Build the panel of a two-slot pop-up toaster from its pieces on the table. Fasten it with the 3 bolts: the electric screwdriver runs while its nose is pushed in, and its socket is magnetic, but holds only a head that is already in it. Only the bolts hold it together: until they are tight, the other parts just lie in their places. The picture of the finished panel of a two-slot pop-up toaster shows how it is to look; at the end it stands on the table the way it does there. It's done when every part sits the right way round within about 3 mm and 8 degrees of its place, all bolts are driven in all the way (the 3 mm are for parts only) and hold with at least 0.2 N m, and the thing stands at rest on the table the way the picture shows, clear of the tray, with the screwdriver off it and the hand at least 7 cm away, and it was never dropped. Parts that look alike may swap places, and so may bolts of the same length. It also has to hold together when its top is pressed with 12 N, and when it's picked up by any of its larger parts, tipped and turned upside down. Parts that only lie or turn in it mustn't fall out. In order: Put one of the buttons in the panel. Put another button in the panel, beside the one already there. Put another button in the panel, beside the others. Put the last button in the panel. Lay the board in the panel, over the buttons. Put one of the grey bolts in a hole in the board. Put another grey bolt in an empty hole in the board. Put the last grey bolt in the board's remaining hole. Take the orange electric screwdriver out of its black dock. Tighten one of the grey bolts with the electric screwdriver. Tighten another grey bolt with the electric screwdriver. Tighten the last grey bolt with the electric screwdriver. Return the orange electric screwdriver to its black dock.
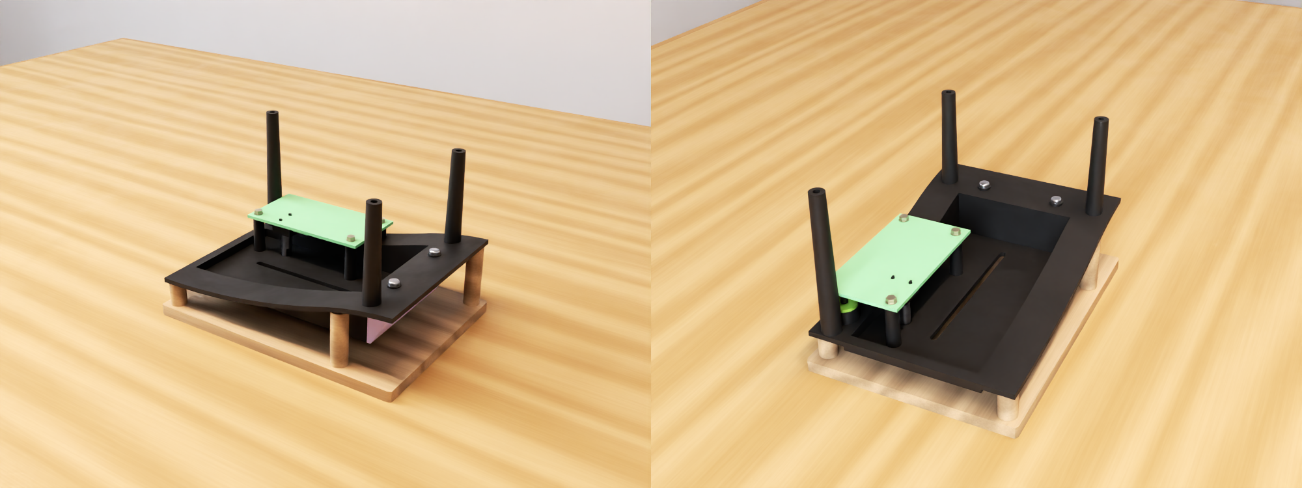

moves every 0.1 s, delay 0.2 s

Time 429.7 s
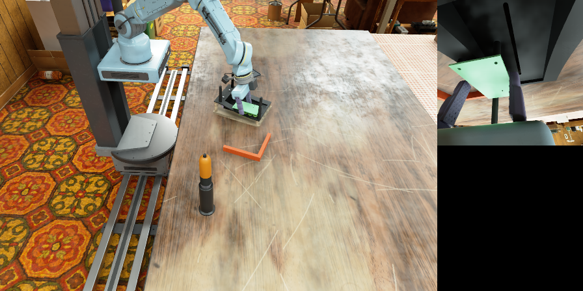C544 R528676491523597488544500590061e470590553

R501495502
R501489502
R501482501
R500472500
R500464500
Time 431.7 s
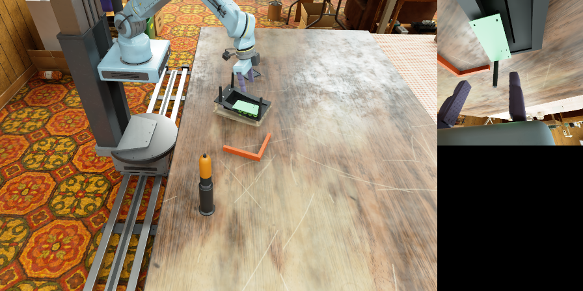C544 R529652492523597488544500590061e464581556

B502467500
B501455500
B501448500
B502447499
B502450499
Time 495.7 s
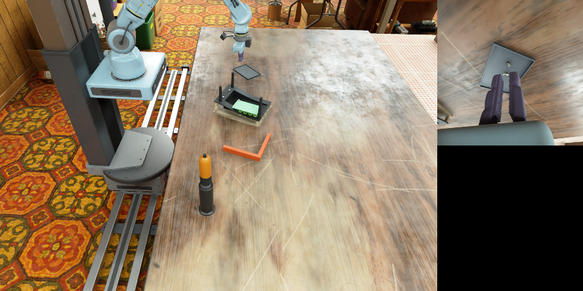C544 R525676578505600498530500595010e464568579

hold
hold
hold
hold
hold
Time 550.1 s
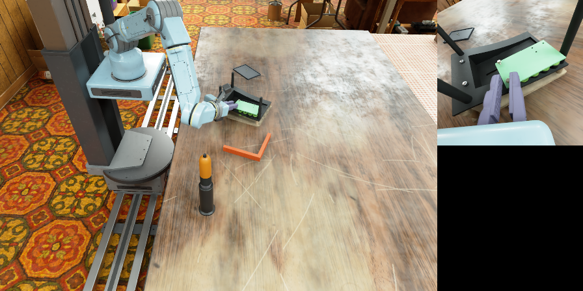C544 R515672485571528565567500426012e456595499

R500478500500500500503
R501470507498498502500
R503465515495496505500
R506468528492494508500
R507476539489491511503
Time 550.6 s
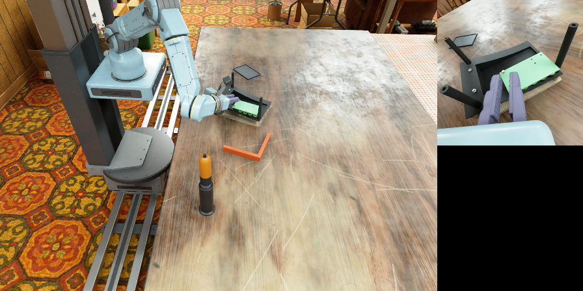C544 R516661487569531565569500427012e454585506

R508481544486490513503
R509482544485490513495
R509486545484489512500
R510491547484489512500
R511495548483489511500
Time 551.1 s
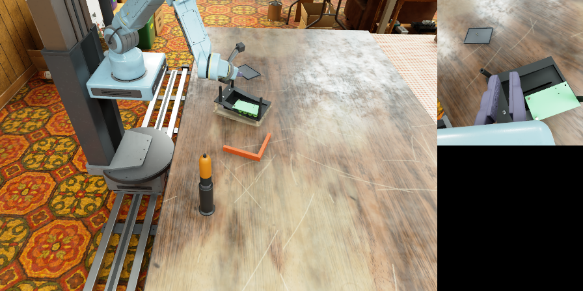C544 R520649508549559564580500440009e456569530

R511497547482489511500
R510499547482489510500
R510500547482489509500
R510504546482490508500
R511509546482490507500
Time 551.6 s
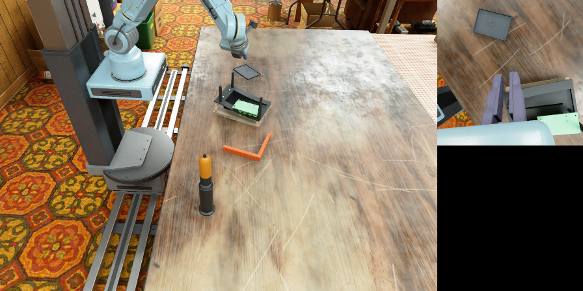C544 R525647534522585548591500458009e458563555

R511515545482490507500
R509518543482490506500
R507522541482490504500e510512546
R506526539483491504500
R506529536485492503500
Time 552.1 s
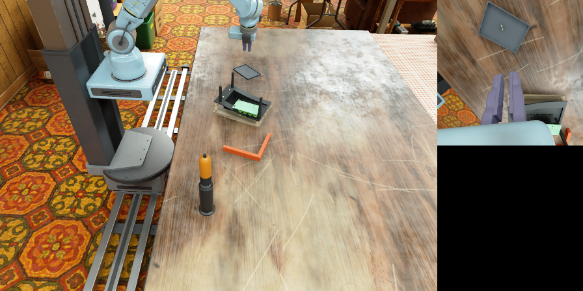C544 R531654559505598519597500476009e462566579

R505530533487493502500
R503530522491495501500
R501530510495498501500
R500524501
R500517500
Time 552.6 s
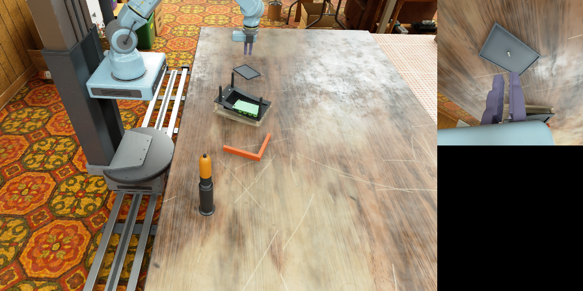C544 R533670574499600495599500488009e467576595

R500509498
hold
R500500500
hold
hold
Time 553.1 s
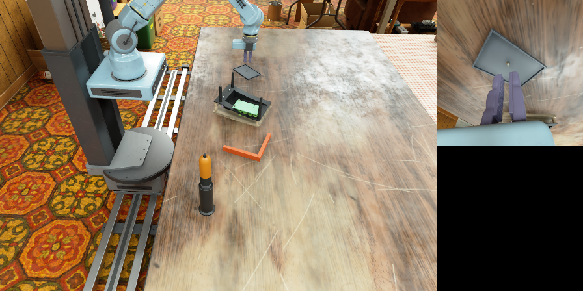C544 R533676574499600495599500488009e469578595

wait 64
R500502500
R500505500
R500511499
R500517499500499499500
R500520499
R500517499
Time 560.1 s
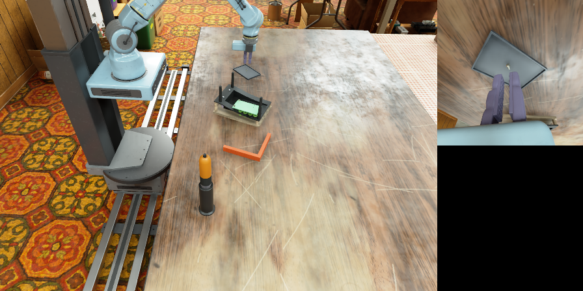C544 R533680574499600495599500488009e471580595

R501511499
R500507500
R500505500500500500503
R500502500500500500503
R500500500500500500497
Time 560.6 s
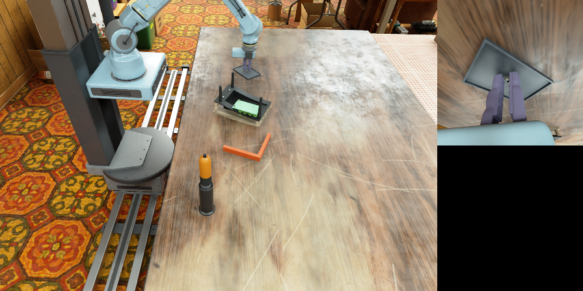C544 R533687574500600495599500489009e473584595

hold
hold
R500500500500500500497
hold
hold
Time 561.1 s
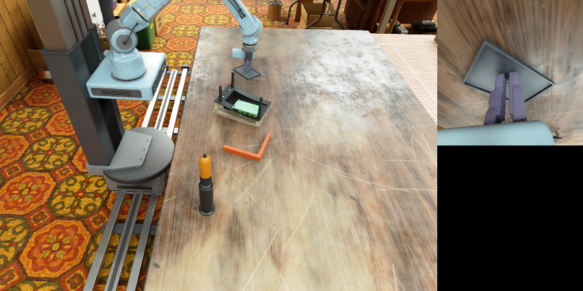C544 R533687574500600495599500489006e473584596

hold
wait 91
R501496500
R501490500
R501479498501498500500
R500469494501494500500
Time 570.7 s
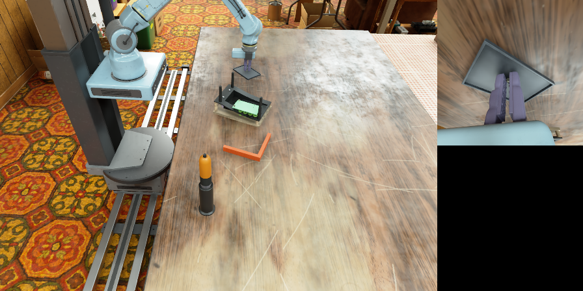C544 R533686574500600495599500489006e473583595

R500472484502486500500
R501483474503476500500
R502492467503470501500
R501495466503468501500
R501495467504468501500
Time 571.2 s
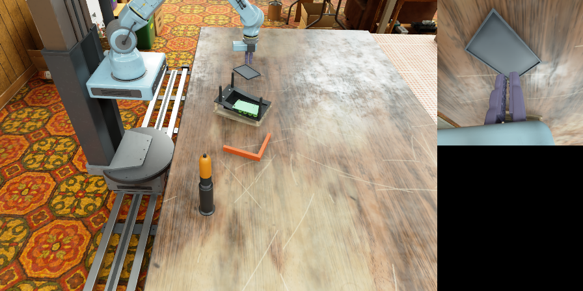C544 R534674565501600498599499516006e470575583

R501494467503469502500
R501493468502469502500
R501493467502468502500
R501493466502469502500
R501494467502469502500
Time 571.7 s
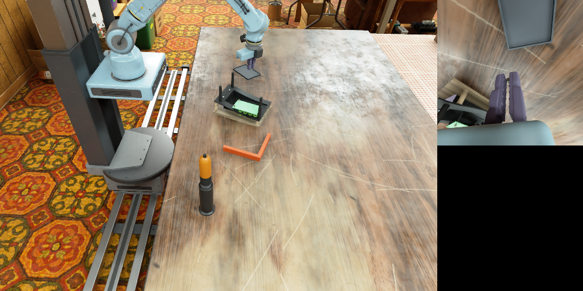C544 R534670547497600503572500569006e471574564

R501494467501469502500
R500493466501469502500
R501494466501468502500
R502495465500468503500
R502495466500469505500
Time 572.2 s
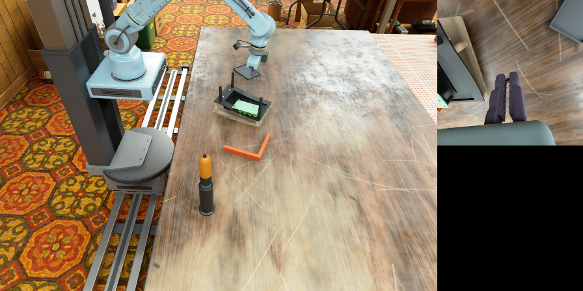C544 R535667529491600502521499598006e472577549

R501494467499470507500
R500494468497471510500
R501494471495472514500
R501495474492475517500
R500496477490478519500
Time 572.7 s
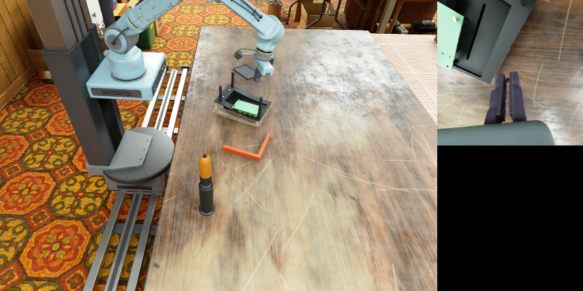C544 R535663511478597492464500593006e476585541

R500496479487480520500
R500497480484480520500
R501496482482480519500
R501495482481481517500
R500496481480481516500
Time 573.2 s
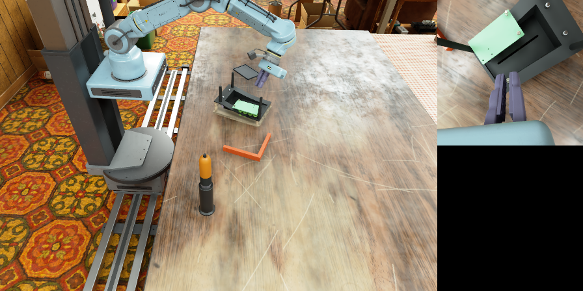C544 R536661498456579457430500572006e486598548

R499496480479481515500
R500498480478480513500
R501501481478480511500
R500511486483485508500
R499523493490492504500
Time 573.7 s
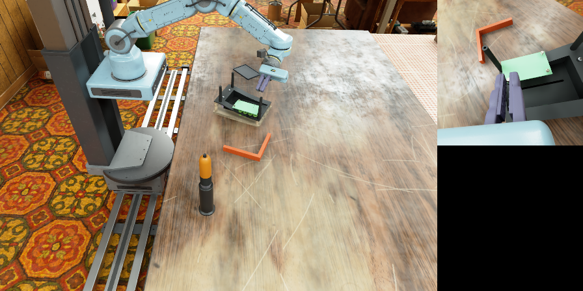C544 R536659488461542418409500543006e489601559

R499525497
R499519499499499500500
R499511499
hold
hold
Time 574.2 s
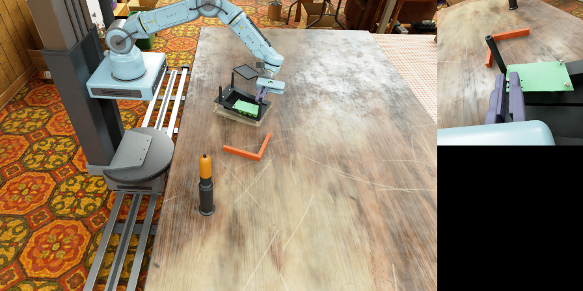C544 R536669484469529410405500533006e492608561

hold
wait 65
R501501500
R502502500
R502503499
R503503498
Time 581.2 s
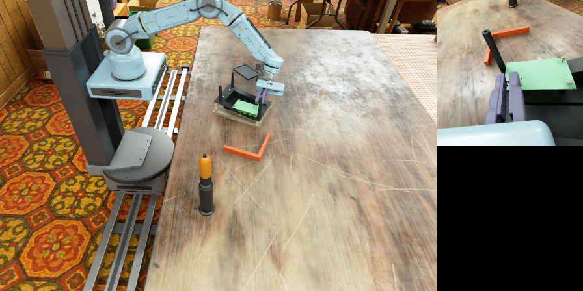C544 R536670484469529410405500533006e492609561

R503503498
hold
hold
hold
hold
hold
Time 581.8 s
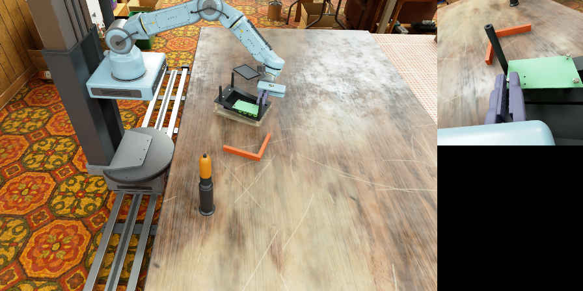C544 R537671484469529410405500533006e492610560

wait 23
R500501500
R500502500
R500502500
R500502500
R500502500
R500502500
R500502500
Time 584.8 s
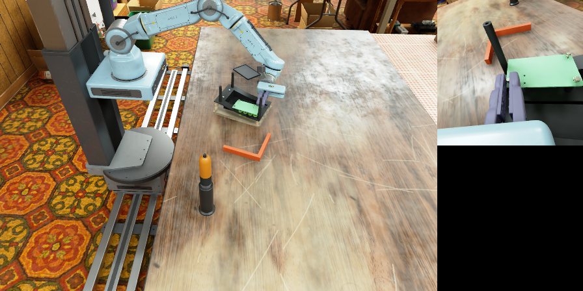C544 R537672484469529410405500533006e493611560

hold
hold
hold
Re502503509
hold
R500500501
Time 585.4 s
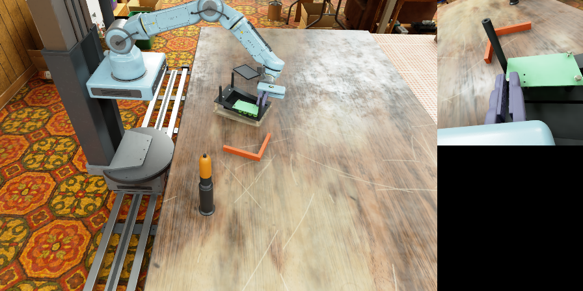C544 R537672484469529410405500533005e493612561

hold
hold
hold
hold
hold
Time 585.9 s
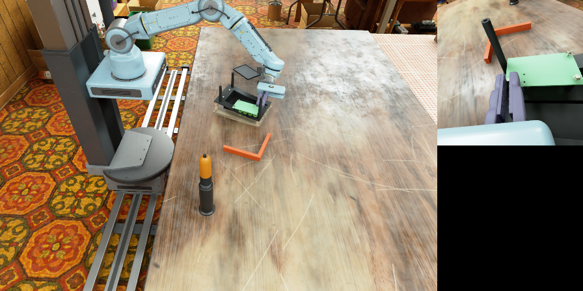C544 R537672484469529410405500533006e493612562

hold
hold
hold
hold
hold
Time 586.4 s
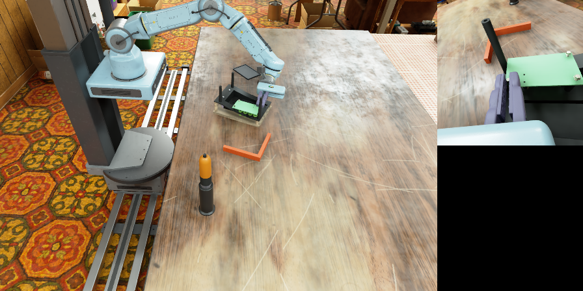C544 R537672484469529410405500533006e493612562

hold
hold
hold
hold
hold
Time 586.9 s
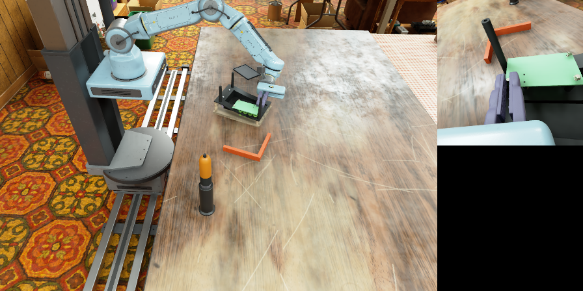C544 R537672484469529410405500533006e493612562

hold
hold
hold
hold
hold
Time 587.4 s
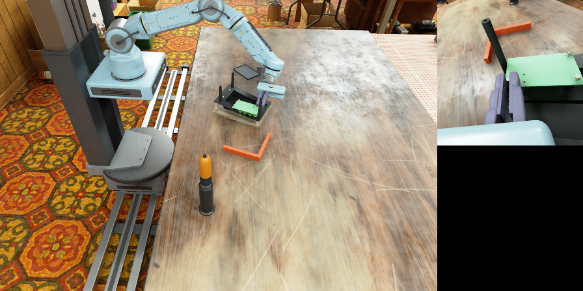C544 R537672484469529410405500533006e493612562

hold
hold
hold
hold
hold
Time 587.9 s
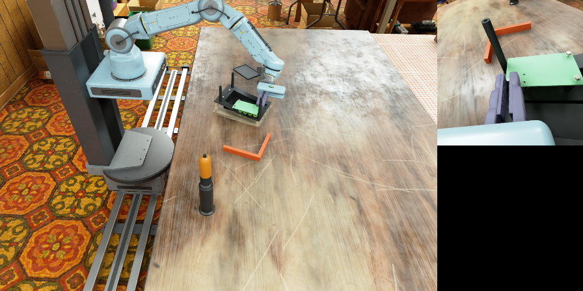C544 R537672484469529410405500533006e493612562

hold
hold
hold
hold
hold
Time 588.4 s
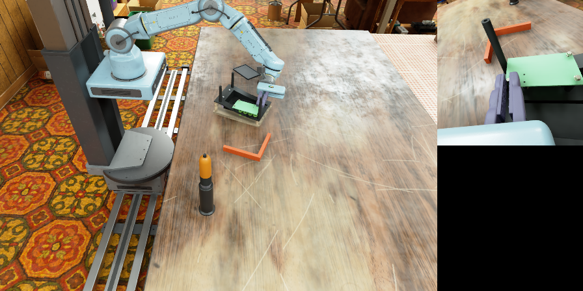C544 R537672484469529410405500533006e493612562

hold
hold
hold
hold
hold
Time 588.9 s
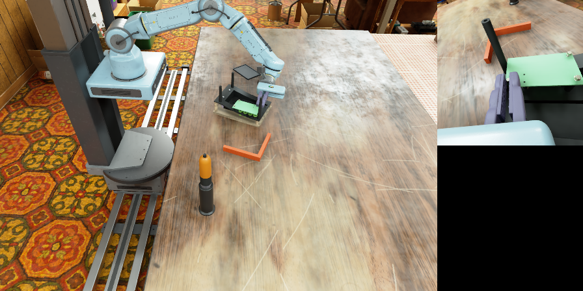C544 R537672484469529410405500533006e493612562

hold
hold
R500499500
hold
hold
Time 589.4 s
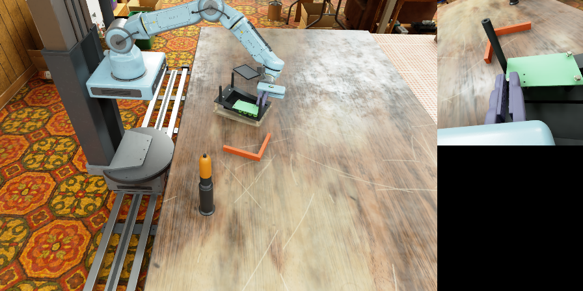C544 R537672484469529410405500533006e493612562

hold
hold
hold
hold
hold
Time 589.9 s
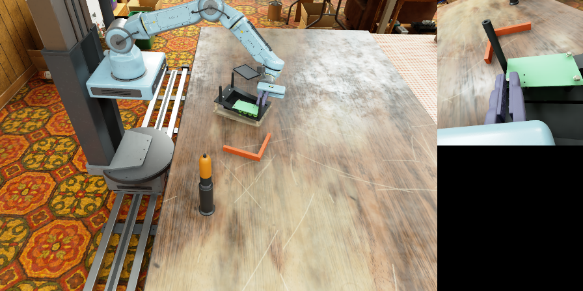C544 R537672484469529410405500533006e493612562

hold
hold
hold
hold
hold
